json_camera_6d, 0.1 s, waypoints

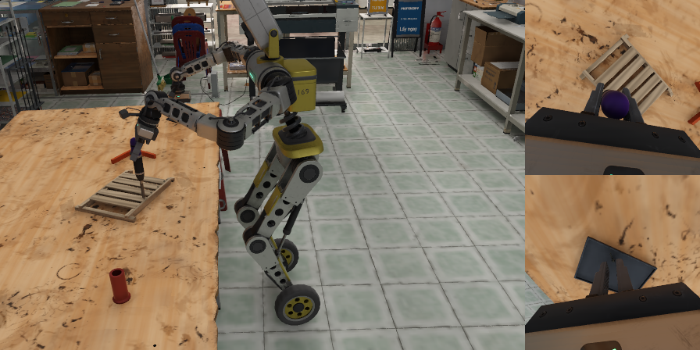R -407 -297 2419, 2 88 47, -100 3 -1, 15. L -436 -69 1642, -44 84 32, -24 -46 86, 32. Base. Camera 1664, -2 -88 -47
{"right": {"position": [-0.407, -0.297, 2.419], "rotation": [0.019, 0.471, -0.882, -1.000, 0.027, -0.007], "gripper": 0.015}, "left": {"position": [-0.436, -0.069, 1.642], "rotation": [-0.864, -0.301, -0.403, -0.240, -0.457, 0.856], "gripper": 0.032}, "base": [0.000, 0.000, 0.000]}

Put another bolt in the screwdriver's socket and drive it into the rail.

{"right": {"position": [-0.407, -0.298, 2.419], "rotation": [0.019, 0.472, -0.881, -1.000, 0.026, -0.008], "gripper": 0.015}, "left": {"position": [-0.439, -0.068, 1.645], "rotation": [-0.871, -0.294, -0.394, -0.239, -0.447, 0.862], "gripper": 0.000}, "base": [0.000, 0.000, 0.000]}
